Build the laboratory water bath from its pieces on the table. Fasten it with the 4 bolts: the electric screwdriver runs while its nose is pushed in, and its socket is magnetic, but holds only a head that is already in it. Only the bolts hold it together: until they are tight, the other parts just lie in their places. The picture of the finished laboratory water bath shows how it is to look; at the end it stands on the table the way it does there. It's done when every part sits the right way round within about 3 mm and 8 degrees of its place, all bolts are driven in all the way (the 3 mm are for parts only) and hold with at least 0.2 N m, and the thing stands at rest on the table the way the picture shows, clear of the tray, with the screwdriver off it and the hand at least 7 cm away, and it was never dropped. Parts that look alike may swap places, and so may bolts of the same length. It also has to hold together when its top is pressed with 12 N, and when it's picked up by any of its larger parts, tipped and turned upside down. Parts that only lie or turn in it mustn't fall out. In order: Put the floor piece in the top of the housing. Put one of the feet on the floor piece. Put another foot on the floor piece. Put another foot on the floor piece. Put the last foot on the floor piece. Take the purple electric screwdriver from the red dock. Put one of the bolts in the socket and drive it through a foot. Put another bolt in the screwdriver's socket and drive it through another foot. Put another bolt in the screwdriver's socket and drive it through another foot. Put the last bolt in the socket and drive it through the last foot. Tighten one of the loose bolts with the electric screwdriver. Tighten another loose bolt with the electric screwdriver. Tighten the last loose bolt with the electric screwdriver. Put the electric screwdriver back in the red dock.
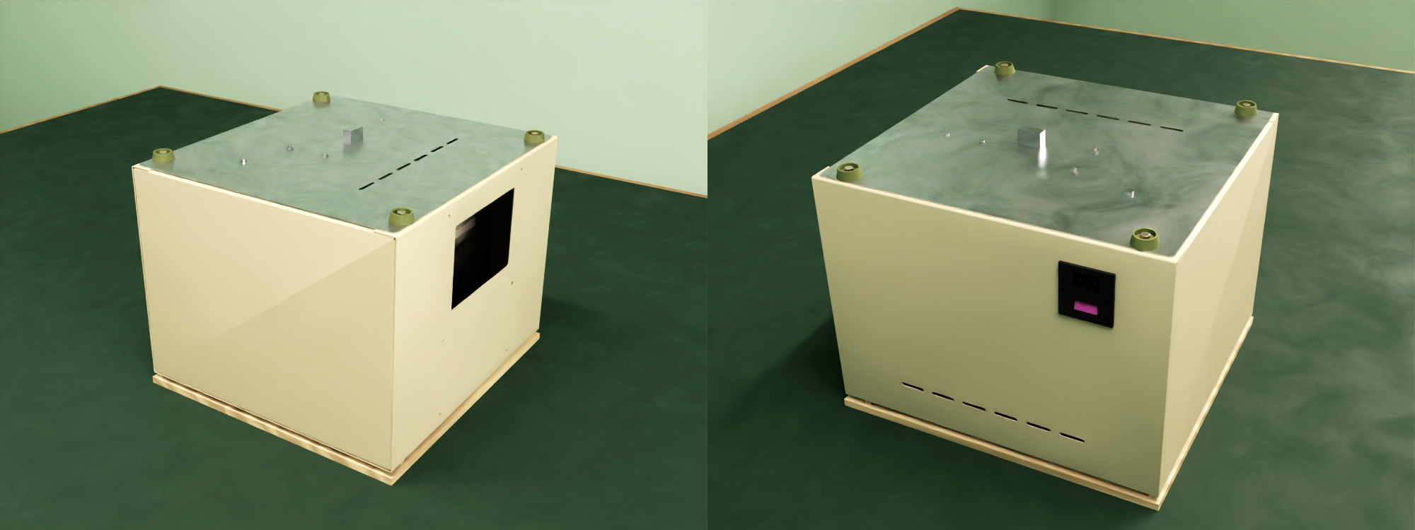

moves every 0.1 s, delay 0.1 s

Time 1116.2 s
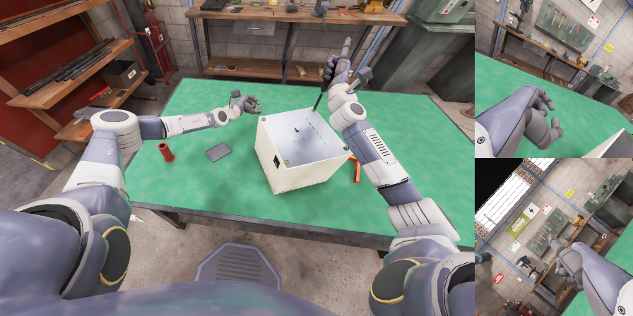C554 R570559394441487579580482557000t565595580i522535563m506531558r489528552l472541570e606596270 L527611398591538514512508401006t518468606i518438608m506457574r490460566l479461559e425571319

R501499501
R500499501
R500499501
R499499501
R497499500
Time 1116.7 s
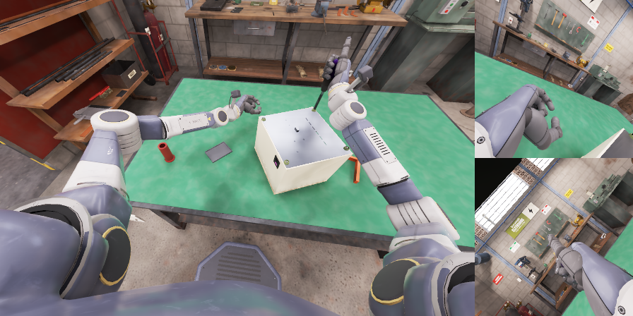C554 R571559395441487580581483557000t565595580i522535563m506531558r489528552l472541570e606596271 L527611398591538514512508401006t518468606i518438608m506457574r490460566l479461559e425571319

R497499499
R497499498
R497499498
R497499497
R498499496
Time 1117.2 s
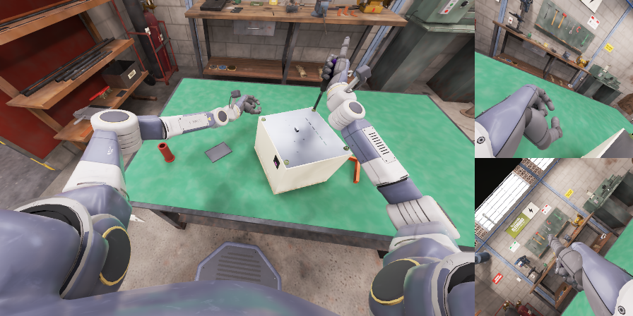C554 R570559395441487580580482557000t565595580i522535563m506531558r489528552l472541570e606595272 L527611398591538514512508401006t518468606i518438608m506457574r490460566l479461559e425571319

R499499496
R500499497
R501499497
R502499497
hold
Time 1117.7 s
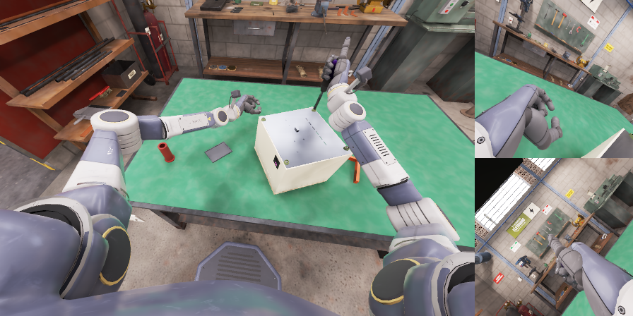C554 R570559394440487579580482557000t565595580i522535563m506531558r489528552l472541570e606596271 L527611398591538514512508401006t518468606i518438608m506457574r490460566l479461559e425571319

R502499498
R502499499
R502499500
R501499501
R501499501
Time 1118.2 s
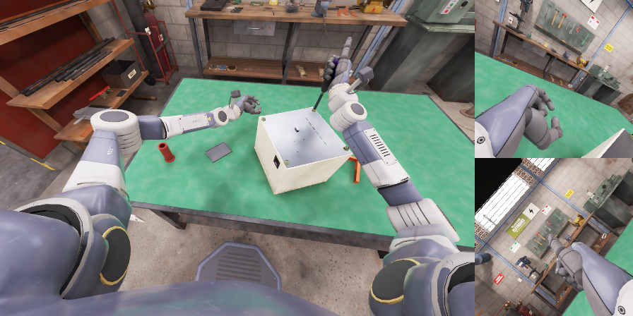C554 R571559394441486579580483557000t565595580i522535563m506531558r489528552l472541570e606596270 L527611398591538514512508401006t518468606i518438608m506457574r490460566l479461559e425571319

R500499501
R499499501
R498499501
hold
R497499500
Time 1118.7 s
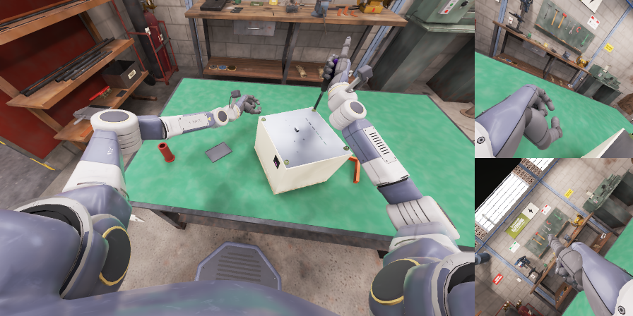C554 R571559395441487580580483557000t565595580i522535564m506531558r489528552l472541570e606595271 L527611398591538514512508401006t518468606i518438608m506457574r490460566l479461559e425571319

hold
R498498498
R499498497
R500498497
R500498497
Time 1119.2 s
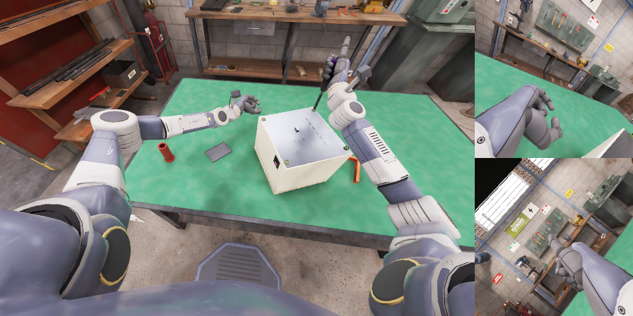C554 R570559395441487580580483557000t565595580i522535563m506531558r489528552l472541570e606595271 L527611398591538514512508401006t518468606i518438608m506457574r490460566l479461559e425571319

hold
hold
hold
hold
hold
hold
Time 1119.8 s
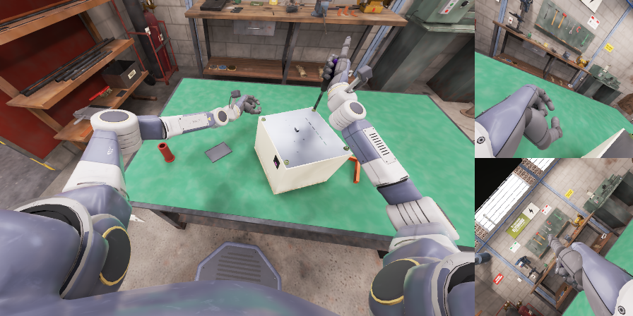C554 R570559395441487579580482557000t565595580i522535563m506531558r489528552l472541570e606596271 L527611398591538514512508401006t518468606i518438608m506457574r490460566l479461559e425571319

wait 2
R499500499
R499502499
R499502499
R500503499
R500503499
R500503499
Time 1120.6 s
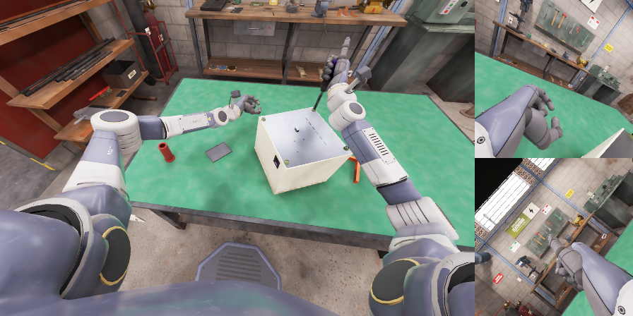C554 R570559395441487579580482557000t565595580i522535563m506531558r489528552l472541570e606596271 L527611398591538514512508401006t518468606i518438608m506457574r490460566l479461559e426571319

hold
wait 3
R500503499
hold
hold
hold
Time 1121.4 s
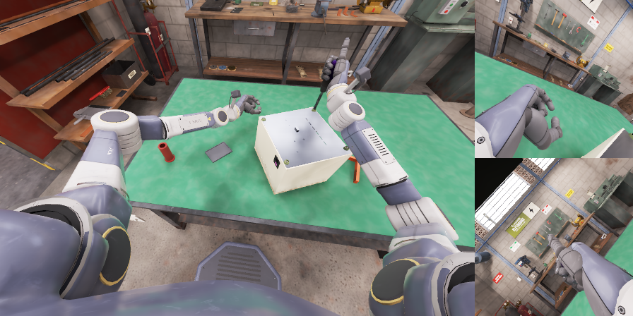C554 R570560395441487579580482557000t565595580i522535563m506531558r489528552l472541570e606596271 L527611398591538514512508401006t518468606i518438608m506457574r490460566l479461559e426571319

hold
R500503499
hold
hold
hold
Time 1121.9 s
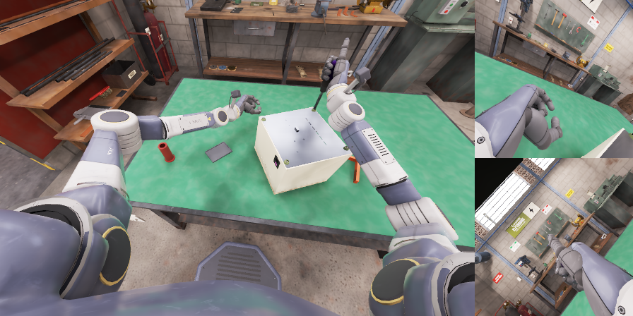C554 R570560395441487579580482557000t565595580i522535563m506531558r489528552l472541570e606596271 L527611398591538514512508401006t518468606i518438608m506457574r490460566l479461559e426571319

hold
R501503499
hold
R501503500
hold
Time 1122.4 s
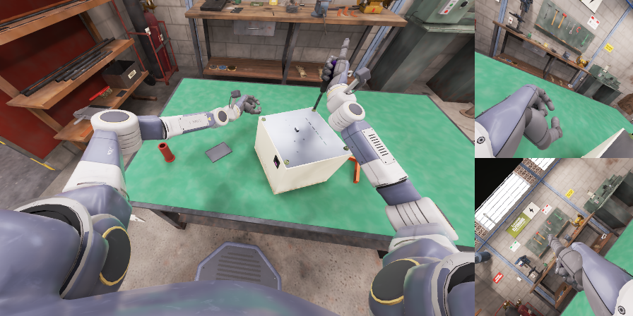C554 R570560395441487579580482557000t565595580i522535563m506531558r489528552l472541570e606596271 L527611398591538514512508401006t518468606i518438608m506457574r490460566l479461559e426571319

R500503499
hold
hold
hold
hold
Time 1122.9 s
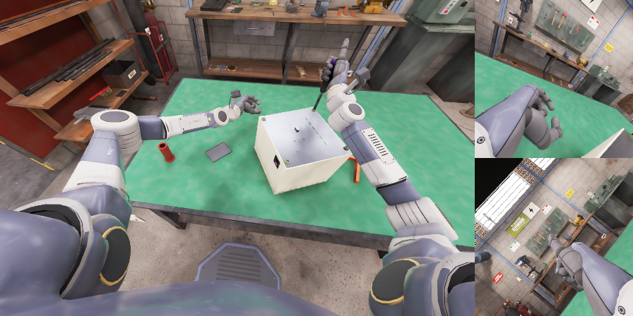C554 R570560395441488579580482557000t565595580i522535563m506531558r489528552l472541570e606596271 L527611398591538514512508401006t518468606i518438608m506457574r490460566l479461559e426571319

hold
hold
R500501499
R500500499
R500499499
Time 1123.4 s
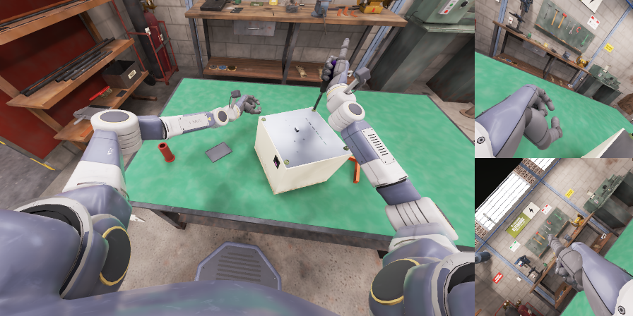C554 R570560395441488579580482557000t565595580i522535563m506531558r489528552l472541570e606596271 L527611398591538514512508401006t518468606i518438608m506457574r490460566l479461559e426571319

R500499498
hold
hold
hold
hold
hold
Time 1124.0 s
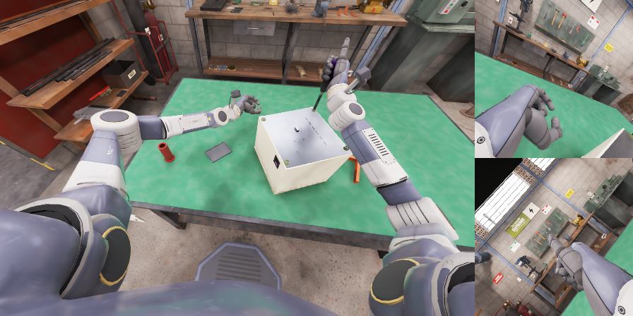C554 R570560395441487579580482557000t565595580i522535563m506531558r489528552l472541570e606596271 L527611398591538514512508401006t518468606i518438608m506457574r490460566l479461559e425571319

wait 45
R499501500
R499502500
R499503499
hold
R500502500
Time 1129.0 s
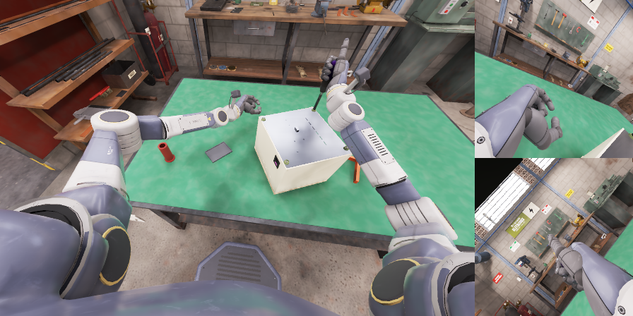C554 R570560395441487580580482557000t565595580i522535563m506531558r489528552l472541570e605596271 L527611398591538514512508401006t518468606i518438608m506457574r490460566l479461559e426571319

R500502500
hold
hold
R500502499
hold
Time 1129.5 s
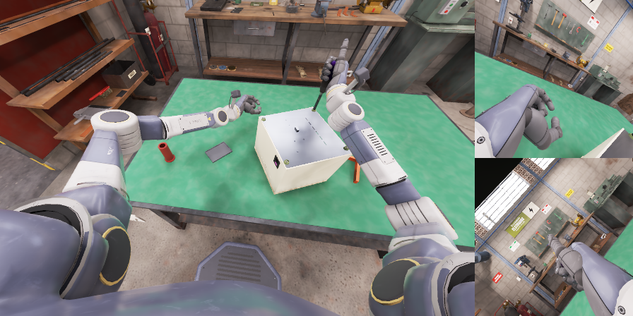C554 R570560395441488580580482557000t565595580i522535563m506531558r489528552l472541570e606596271 L527611398591538514512508401006t518468606i518438608m506457574r490460566l479461559e426571319

R500502499
hold
R500502499
hold
R500503499
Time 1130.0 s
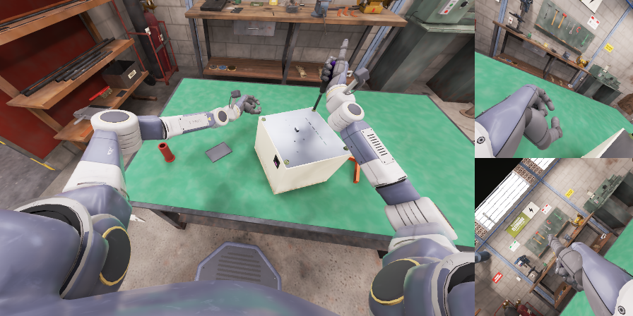C554 R570561395441488580580482557000t565595580i522535563m506531558r489528552l472541570e605596271 L527611398591538514512508401006t518468606i518438608m506457574r490460566l479461559e426571319

hold
hold
hold
R500503499
hold
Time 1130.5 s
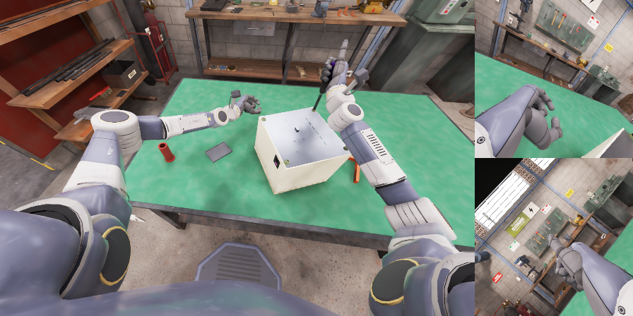C554 R570561395441488580580482557000t565595580i522535563m506531558r489528552l472541570e605597271 L527611398591538514512508401006t518468606i518438608m506457574r490460566l479461559e426571319

hold
R500503499
hold
R500503499
hold
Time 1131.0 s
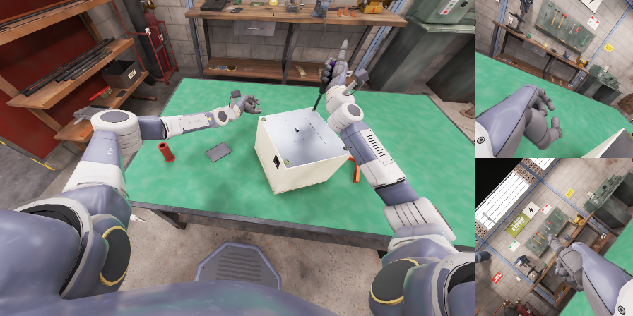C554 R570561395441488580580482557000t565595580i522535563m506531558r489528552l472541570e605597271 L527611398591538514512508401006t518468606i518438608m506457574r490460566l479461559e426571319

hold
hold
hold
hold
hold
